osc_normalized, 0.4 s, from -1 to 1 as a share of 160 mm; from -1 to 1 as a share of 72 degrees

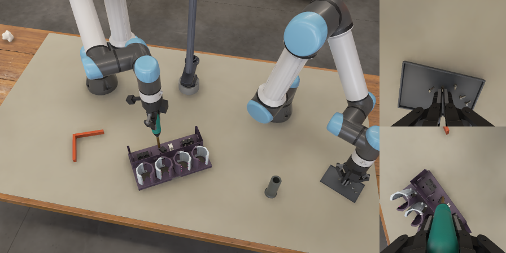R 382 -54 973, -1 1 -100, -100 8 1, 36. L 387 708 789, 7 -1 -100, 24 97 0, 3. Camera 1122 219 2011, -58 -11 -81, -19 98 0

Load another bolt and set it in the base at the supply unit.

[-0.013, -0.008, -0.002, 0.000, 0.000, 0.000, 0.38, 0.000, 0.000, 0.000, 0.000, 0.000, 0.000, 0.94]
